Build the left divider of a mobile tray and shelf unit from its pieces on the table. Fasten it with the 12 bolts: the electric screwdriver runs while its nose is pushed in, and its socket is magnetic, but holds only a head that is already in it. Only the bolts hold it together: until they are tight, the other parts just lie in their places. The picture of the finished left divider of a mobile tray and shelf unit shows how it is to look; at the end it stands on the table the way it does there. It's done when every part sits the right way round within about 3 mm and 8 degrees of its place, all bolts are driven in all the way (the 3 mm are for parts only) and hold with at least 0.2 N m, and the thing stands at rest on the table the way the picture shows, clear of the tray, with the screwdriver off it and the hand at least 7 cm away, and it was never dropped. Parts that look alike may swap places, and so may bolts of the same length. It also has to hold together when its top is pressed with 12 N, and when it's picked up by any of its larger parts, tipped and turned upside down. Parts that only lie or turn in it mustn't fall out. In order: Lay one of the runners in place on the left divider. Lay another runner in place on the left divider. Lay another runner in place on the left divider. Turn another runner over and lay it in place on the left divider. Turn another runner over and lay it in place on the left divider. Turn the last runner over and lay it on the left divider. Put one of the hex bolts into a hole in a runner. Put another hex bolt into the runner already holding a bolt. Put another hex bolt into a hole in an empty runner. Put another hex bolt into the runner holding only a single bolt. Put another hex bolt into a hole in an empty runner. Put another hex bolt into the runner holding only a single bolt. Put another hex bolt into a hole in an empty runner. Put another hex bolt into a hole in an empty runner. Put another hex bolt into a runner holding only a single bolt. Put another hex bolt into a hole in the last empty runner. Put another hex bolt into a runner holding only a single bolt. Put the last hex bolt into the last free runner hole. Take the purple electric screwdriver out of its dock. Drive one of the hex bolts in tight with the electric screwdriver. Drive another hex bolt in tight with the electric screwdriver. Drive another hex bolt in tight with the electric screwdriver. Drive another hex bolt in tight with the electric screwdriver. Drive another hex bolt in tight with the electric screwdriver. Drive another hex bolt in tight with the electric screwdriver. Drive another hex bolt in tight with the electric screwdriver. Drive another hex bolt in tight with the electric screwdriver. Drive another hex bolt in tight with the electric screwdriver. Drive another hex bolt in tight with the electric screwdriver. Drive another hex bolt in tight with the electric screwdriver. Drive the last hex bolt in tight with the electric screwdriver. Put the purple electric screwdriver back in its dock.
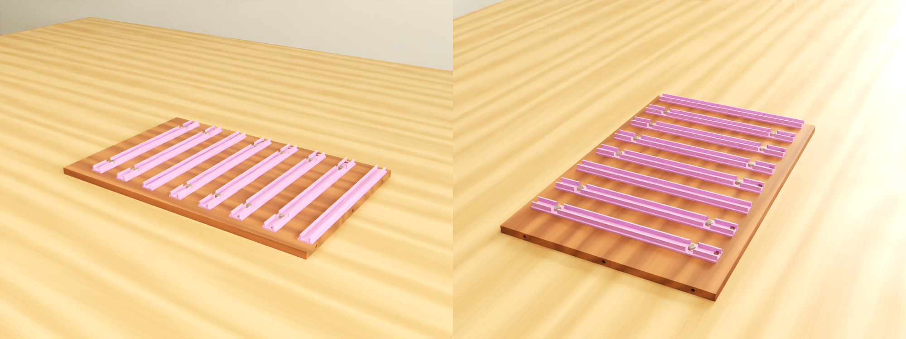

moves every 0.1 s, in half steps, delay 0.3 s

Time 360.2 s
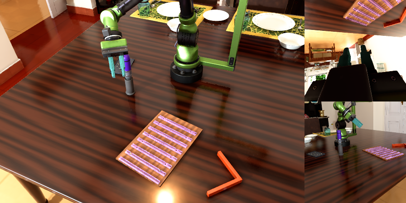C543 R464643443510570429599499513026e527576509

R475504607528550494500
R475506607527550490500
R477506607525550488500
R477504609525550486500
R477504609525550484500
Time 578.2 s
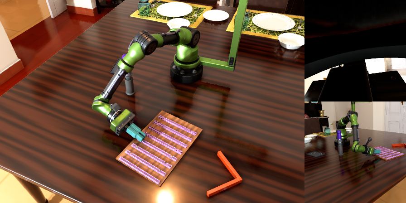C543 R485698410577531444559499581005e490626469

hold
hold
hold
hold
hold
R500504500
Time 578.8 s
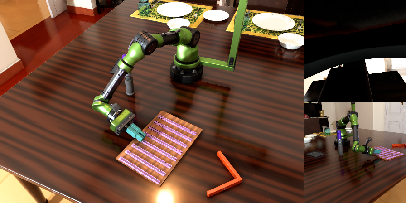C543 R485698410577531444559500581005e490626469

R500506500
R500506498
R500504498
hold
hold
hold
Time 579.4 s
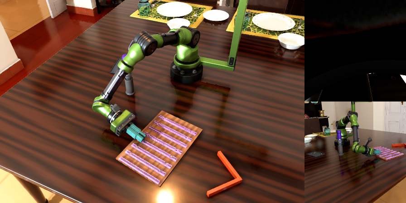C543 R485699410577531444559499581005e490627469

hold
hold
hold
hold
hold
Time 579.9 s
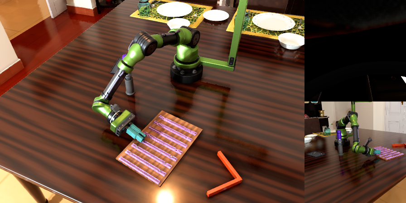C543 R485699410577531444559499581005e490627469

hold
hold
hold
hold
R500502502
hold
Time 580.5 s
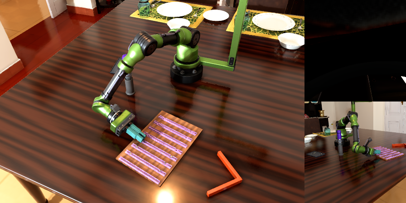C543 R485699410577531444559499581005e490627469

R498502502
hold
R500502500
hold
hold
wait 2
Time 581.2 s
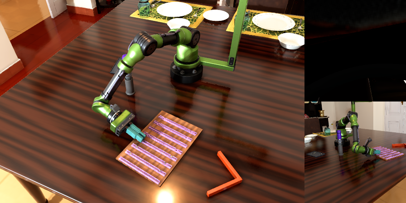C543 R485699410577531444559499581005e490627469

hold
hold
hold
hold
hold
